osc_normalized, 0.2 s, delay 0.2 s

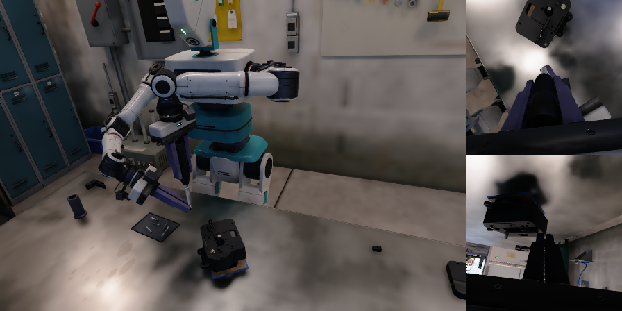R 486 106 127, -22 77 -59, -96 -28 0, 4. L 481 118 259, 1 1 -100, 98 -19 1, 32. Base. Camera 1065 596 703, -77 -41 -48, -42 90 -9

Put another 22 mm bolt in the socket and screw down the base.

[0.000, 0.000, 0.000, 0.000, 0.000, 0.000, 0.99, 0.004, 0.003, -0.002, -0.004, 0.006, 0.238, 1.00, 0.000, 0.000, 0.000]
